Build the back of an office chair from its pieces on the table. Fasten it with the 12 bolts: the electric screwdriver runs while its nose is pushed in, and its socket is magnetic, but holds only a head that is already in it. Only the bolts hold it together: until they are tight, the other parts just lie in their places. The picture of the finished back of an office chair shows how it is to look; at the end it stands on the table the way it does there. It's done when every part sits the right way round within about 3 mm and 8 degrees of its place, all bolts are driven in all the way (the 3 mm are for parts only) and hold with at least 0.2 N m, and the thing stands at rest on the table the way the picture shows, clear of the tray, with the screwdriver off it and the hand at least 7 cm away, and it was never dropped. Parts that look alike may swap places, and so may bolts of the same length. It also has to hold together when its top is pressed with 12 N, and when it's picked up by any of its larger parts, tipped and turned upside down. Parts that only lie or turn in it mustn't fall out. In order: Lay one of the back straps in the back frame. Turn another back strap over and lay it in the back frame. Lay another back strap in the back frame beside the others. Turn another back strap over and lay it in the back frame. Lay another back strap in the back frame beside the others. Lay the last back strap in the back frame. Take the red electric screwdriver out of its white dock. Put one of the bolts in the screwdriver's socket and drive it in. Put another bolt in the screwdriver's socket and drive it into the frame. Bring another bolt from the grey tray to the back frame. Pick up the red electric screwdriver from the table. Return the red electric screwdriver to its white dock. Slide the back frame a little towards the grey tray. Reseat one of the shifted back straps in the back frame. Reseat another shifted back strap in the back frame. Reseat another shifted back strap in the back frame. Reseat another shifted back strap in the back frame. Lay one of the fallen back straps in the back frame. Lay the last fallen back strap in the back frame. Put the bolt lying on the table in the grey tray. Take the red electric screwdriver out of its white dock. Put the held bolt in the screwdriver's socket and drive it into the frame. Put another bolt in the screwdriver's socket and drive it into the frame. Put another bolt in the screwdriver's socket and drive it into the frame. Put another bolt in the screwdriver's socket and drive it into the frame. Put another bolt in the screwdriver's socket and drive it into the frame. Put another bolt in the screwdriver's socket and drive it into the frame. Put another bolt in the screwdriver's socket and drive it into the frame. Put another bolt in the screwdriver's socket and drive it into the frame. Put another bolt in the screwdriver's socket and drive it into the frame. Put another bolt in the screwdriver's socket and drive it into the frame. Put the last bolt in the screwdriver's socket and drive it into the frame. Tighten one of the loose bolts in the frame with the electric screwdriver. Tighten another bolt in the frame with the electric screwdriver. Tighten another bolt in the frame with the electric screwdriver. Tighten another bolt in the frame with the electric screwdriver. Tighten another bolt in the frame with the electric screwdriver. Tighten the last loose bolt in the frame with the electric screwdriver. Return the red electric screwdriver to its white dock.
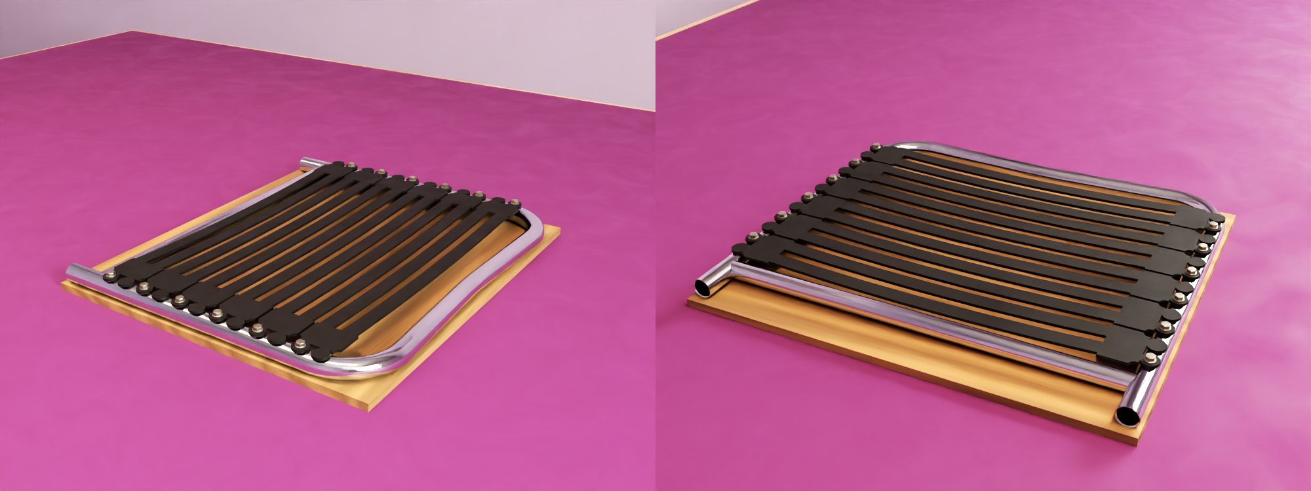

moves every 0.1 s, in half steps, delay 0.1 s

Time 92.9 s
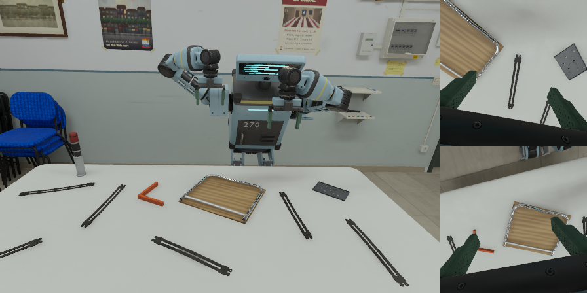C522 R494572553500600500600500502110e437533603 L573586508499600499600501502110e640560536

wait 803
R498500500
R494500500500502498500
R490500499498504498500
R486500497498506498500e495506514
R482500497498508496500
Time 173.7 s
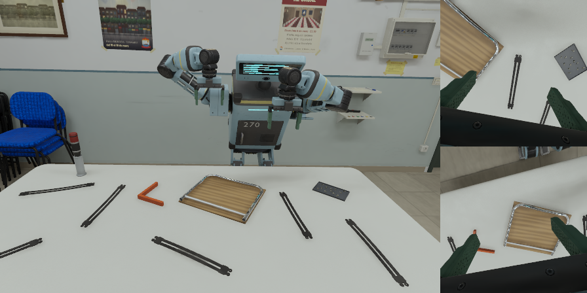C522 R493572553501600500600499501110e436534603 L573586508499600499600501502110e640560536

R478498500498510496500e487512519
R472500498498510494500e486514523
R470502498498510494500e484518525
R468504499495512492500e484524525
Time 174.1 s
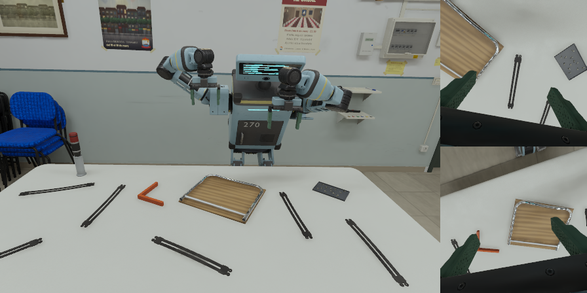C522 R488572552505600498600495494110e434537608 L573586508499600499600501502110e640560536

R466506499495514492500e482528526
R464508499497512492500e482532524
R464510499497512490500e482536522
R466514499497512488500e480540522
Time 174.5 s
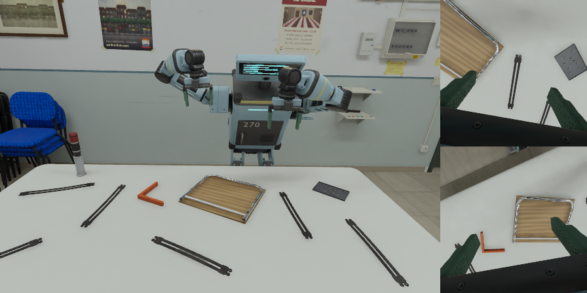C522 R481573552510599495598489485110e430543613 L573586508499600499600501502110e640560536

R466518499499512488500e480542520
R468520497499512488500e481546516
R471522494499510486500e481550512
R475526492499508486500e482550505
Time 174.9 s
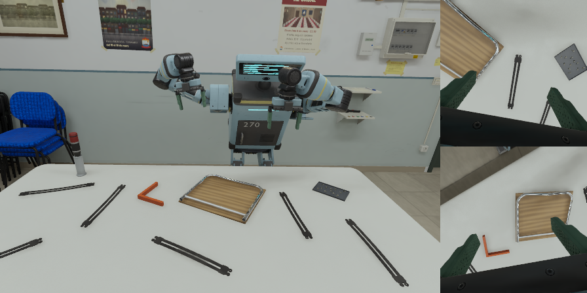C522 R473577551520598492595479476110e425553617 L573586508499600499600501502110e640560536

R481530491499506486500e484552499
R485532489501504488500
R491532485501500488500e489550485
R499534482501498488500e490552479
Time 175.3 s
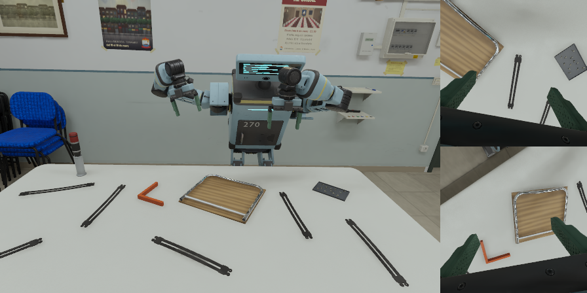C522 R469583549530595490590468471110e421565617 L573586508499600499600501502110e640560536

R506534479501498490500e492550473
R510532477503496492500e495544464
R516530475503494492500
R522528472502492494500e500536456
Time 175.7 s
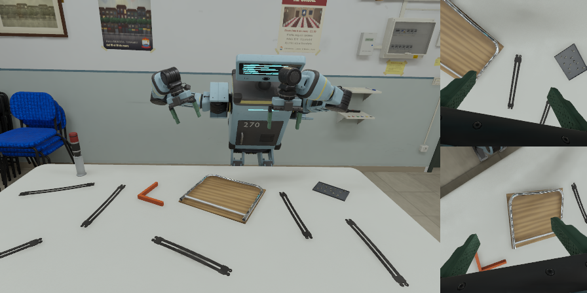C522 R469591545538592492588461473110e420576611 L573586508499600499600501502110e640560536

R528524472502490498500e502532450
R532522471502490500500e506522447
R534522471502488502500e508512451 Le500506500
R534520473502488504500e508506449
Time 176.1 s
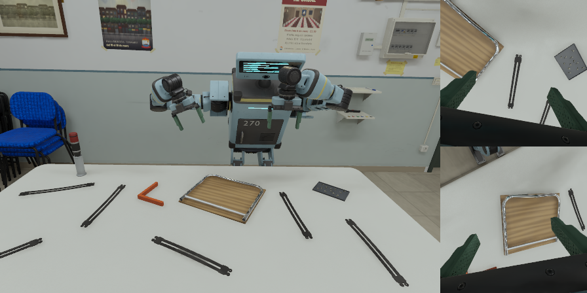C522 R475596539541591497589459478110e420582600 L573586508499600499600501502110e641558536

R536512471500486506500e511500443
R538506471499486510500e513490443
R534508475499488512500e514486451
R528506480501490512500e515482457
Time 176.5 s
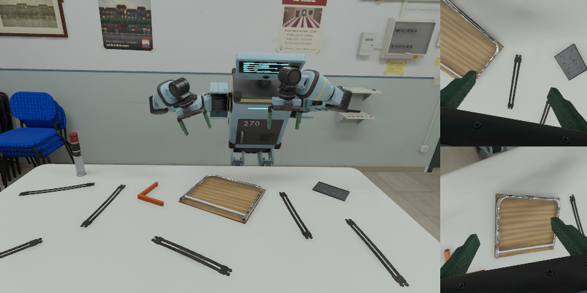C522 R483600533537593501592464487110e423582589 L573586508499600499600501502110e640560536

R526506480499490512500e515478459
R525504482499490514500e517474463
R521500482499492516500e517472465
R517500483497494514500e516468473 Le498500502
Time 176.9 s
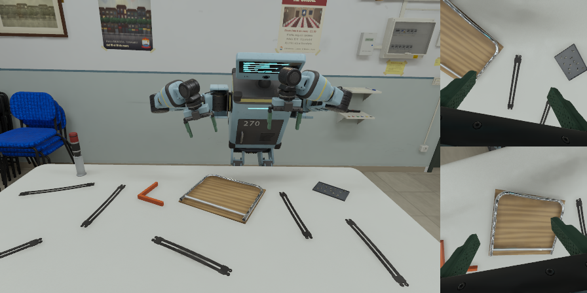C522 R489601528527596504596474494110e427578579 L573587508499600499600501502110e640560536

R513504487497494514500e514472477
R509496489497496516500e516474477
R507492487497496514500e517468481
R505498490497496514500
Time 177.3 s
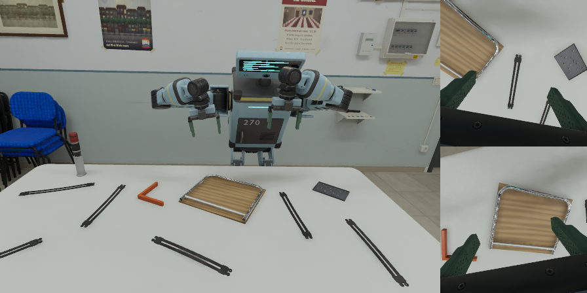C522 R492601525515599503599485499110e430571574 L573586508499600499600501502110e641560536

R503494492497498512500e513474489
R501494492499498510500 Le502492504
R500496494499498510500e509480493
R500496496499498508500
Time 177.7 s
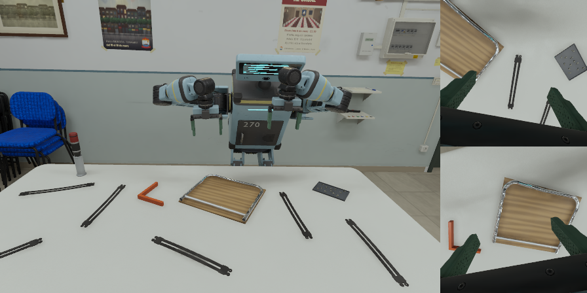C522 R493600523506600502600494501110e433566571 L573587509499600499600501502110e640561536

R500498496498500506500
R500500496498500504500e504490500
hold
hold
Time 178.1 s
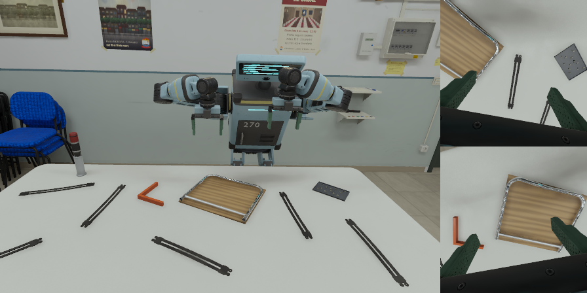C522 R493600522500600501600500502110e435563570 L573587508499600499600501502110e640560536

hold
hold
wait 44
R504502500500500500460 L502500502500500500460
R512508497500500500460 L512502503500500500460e516496503
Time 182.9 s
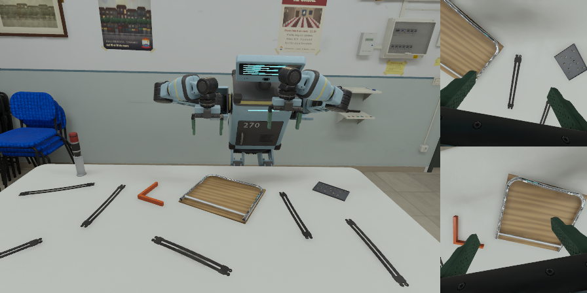C522 R493599522500600500600500502110e435563570 L573586508499600499600501502110e640560536

R524514494500500500460 L527506506500500500460e533490507
R541524491500498500460 L545510508500500500460e551480516
R555532490500498500468 L561512511500500500464e568474527
R569538484 L578510516e581474536
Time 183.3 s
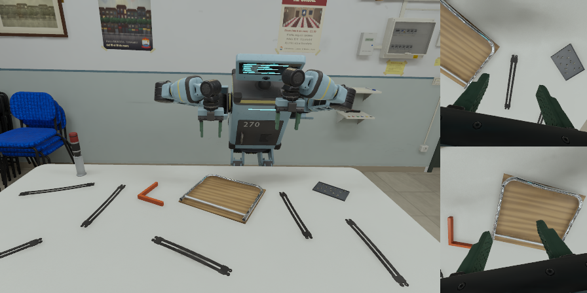C522 R498603521501600501600499502062e437562567 L579588510499600499600501502066e647558538

R577546482500498500500 L588512521
R579548480 L590512521
R579550480 L590516519e581514534
R579546482500498498500 L587518515
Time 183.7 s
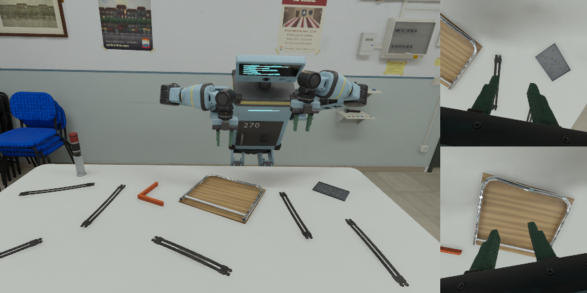C522 R514612517500600501600500503044e447563555 L597590514499600498600501502044e666557546

R581546483 L587520515
R581552482500498500500 L592520517
R579550480498498500500 L592514517
R579550480 L590516519
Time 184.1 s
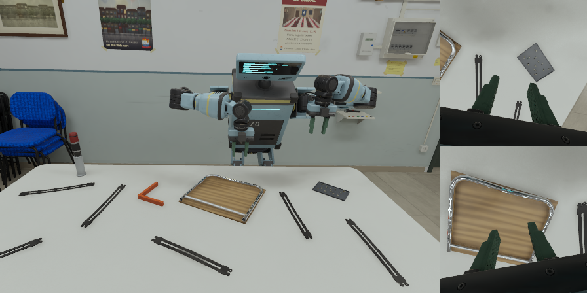C522 R532623513500600501600500505044e461565544 L617595518499600498600501502044e682562555

R581548480500498498500e573518462 L584516519e557518558
R583548479500496498500 L573514514
R583548479 L561510509
R581550480498498500500 L541506507
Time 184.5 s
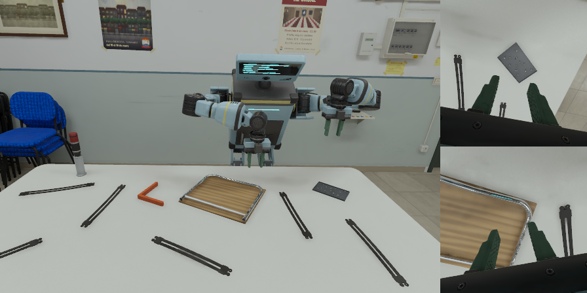C522 R550634509500600501600500507044e478570535 L636598522499600498600501502044e695566567

R579554480498498500500 L524504504
R579552482 L512502501
R575548482498498500500
R567540483
